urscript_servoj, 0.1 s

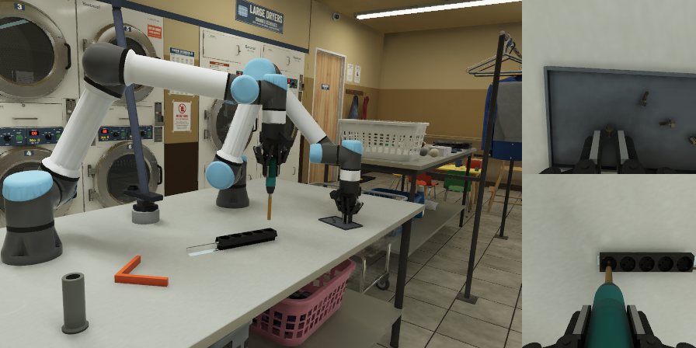R joints 43 28 71 98 89 61, 467 147 1000, -1 0 -100, -32 -95 0, 32. L joints -25 20 118 138 90 51, 576 510 788, 1 0 -100, -97 25 -1, 12. Camera 1199 -854 1196, -60 78 -17, 79 62 4
servoj([0.7512, 0.4855, 1.2342, 1.7133, 1.5595, 1.0731]) # right
rq_move(159) # right
servoj([-0.4293, 0.3493, 2.0678, 2.4151, 1.5706, 0.8838]) # left
rq_move(219) # left

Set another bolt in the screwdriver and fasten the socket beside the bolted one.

servoj([0.7511, 0.4851, 1.2325, 1.7112, 1.5594, 1.0730]) # right
rq_move(188) # right
servoj([-0.4293, 0.3504, 2.0682, 2.4168, 1.5706, 0.8838]) # left
